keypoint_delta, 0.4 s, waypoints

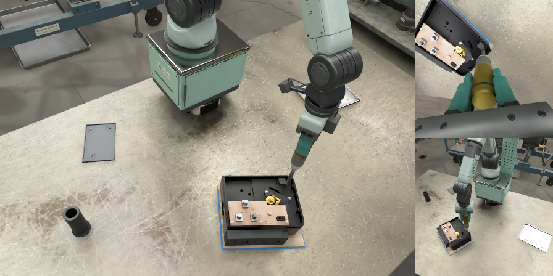R 284 587 438, 8 99 -7, 56 2 83, 33. Camera 829, 6 80 60, 100 -8 0

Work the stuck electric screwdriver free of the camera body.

R499502500519500527482499472
